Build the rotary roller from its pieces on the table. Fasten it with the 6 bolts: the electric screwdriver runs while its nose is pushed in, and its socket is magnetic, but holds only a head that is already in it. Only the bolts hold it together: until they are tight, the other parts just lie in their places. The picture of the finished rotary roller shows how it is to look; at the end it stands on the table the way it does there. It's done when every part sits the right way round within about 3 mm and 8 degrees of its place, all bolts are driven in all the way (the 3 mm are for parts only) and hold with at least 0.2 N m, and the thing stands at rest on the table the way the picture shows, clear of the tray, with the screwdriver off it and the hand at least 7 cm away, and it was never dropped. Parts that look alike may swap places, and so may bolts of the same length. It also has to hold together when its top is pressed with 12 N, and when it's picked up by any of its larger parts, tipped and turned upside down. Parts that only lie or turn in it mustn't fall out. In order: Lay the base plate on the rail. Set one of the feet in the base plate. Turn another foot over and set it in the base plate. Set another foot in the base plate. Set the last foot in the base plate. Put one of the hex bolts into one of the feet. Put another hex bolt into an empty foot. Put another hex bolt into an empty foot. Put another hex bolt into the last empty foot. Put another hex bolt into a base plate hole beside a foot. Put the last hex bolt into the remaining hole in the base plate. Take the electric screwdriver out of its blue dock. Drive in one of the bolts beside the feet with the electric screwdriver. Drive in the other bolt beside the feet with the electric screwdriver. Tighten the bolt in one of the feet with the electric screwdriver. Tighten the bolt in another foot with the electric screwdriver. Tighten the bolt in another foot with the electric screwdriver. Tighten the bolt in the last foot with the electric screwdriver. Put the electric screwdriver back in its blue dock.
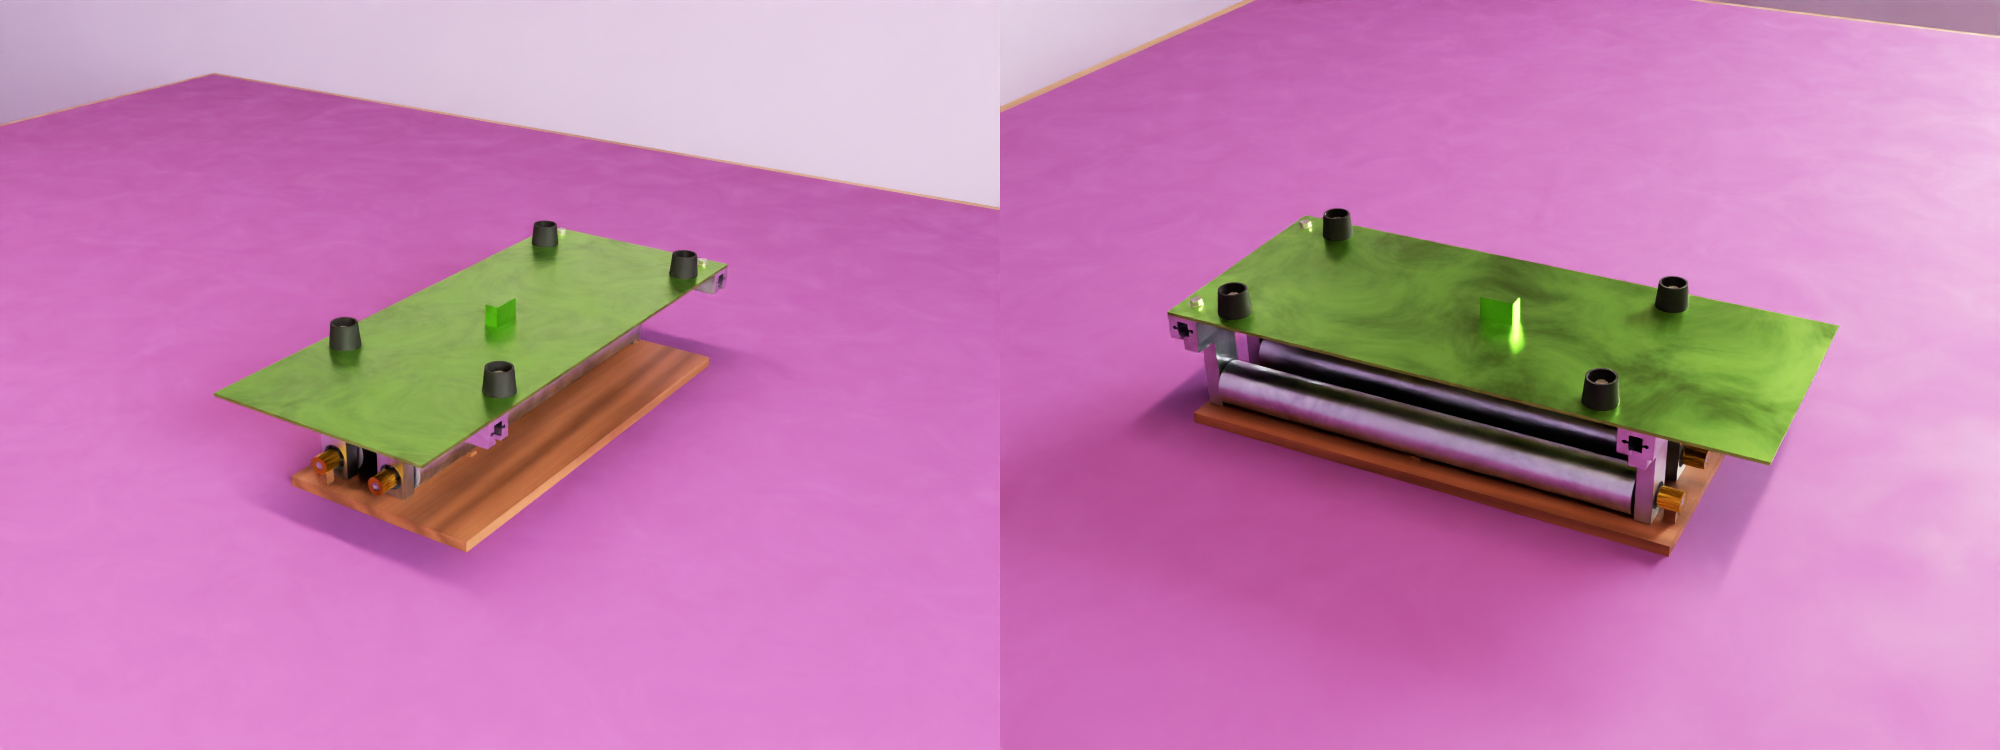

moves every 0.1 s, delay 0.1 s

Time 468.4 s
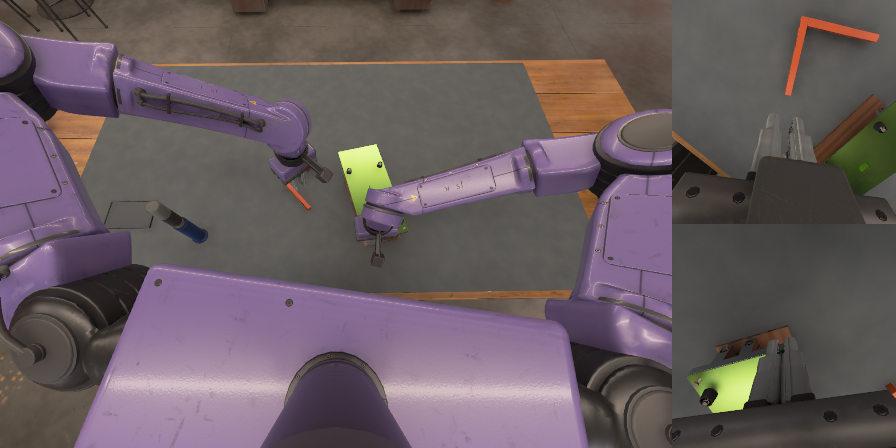C569 R522661301499600501400500490005e593563295 L474640333495600505575501567012e405545312

hold
hold
hold
hold
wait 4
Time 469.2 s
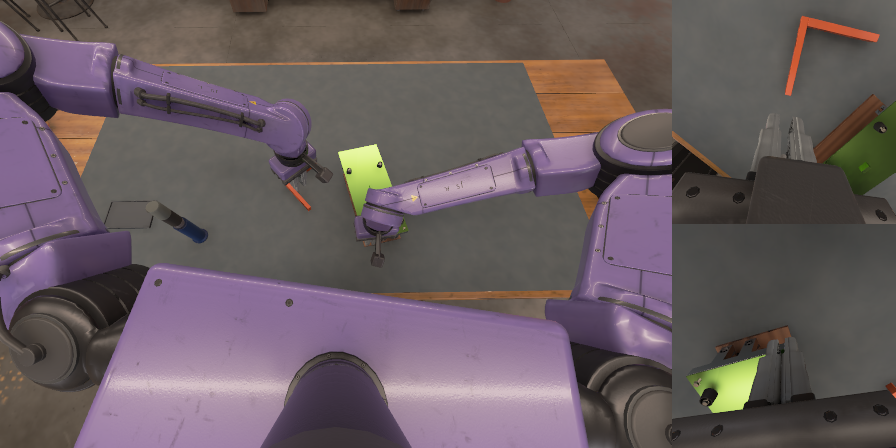C569 R522661301499600501400500490005e593563295 L474640333495600505575501567012e405545312

hold
hold
hold
hold
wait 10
